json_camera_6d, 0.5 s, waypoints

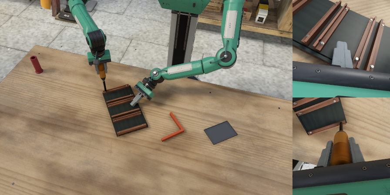R -236 -141 1321, 0 64 77, -97 17 -14, 33. L -74 35 1387, -66 75 4, -64 -59 49, 0. Base. Camera 1122, 0 -64 -77
{"right": {"position": [-0.236, -0.141, 1.321], "rotation": [0.223, 0.747, -0.627, -0.975, 0.172, -0.142], "gripper": 0.033}, "left": {"position": [-0.074, 0.035, 1.387], "rotation": [-0.389, -0.295, -0.873, -0.644, -0.591, 0.486], "gripper": 0.000}, "base": [0.000, 0.000, 0.000]}

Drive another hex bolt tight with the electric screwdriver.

{"right": {"position": [-0.157, -0.178, 1.326], "rotation": [0.225, 0.748, -0.624, -0.974, 0.173, -0.144], "gripper": 0.023}, "left": {"position": [-0.071, 0.042, 1.395], "rotation": [-0.404, -0.277, -0.872, -0.645, -0.589, 0.486], "gripper": 0.003}, "base": [0.000, 0.000, 0.000]}
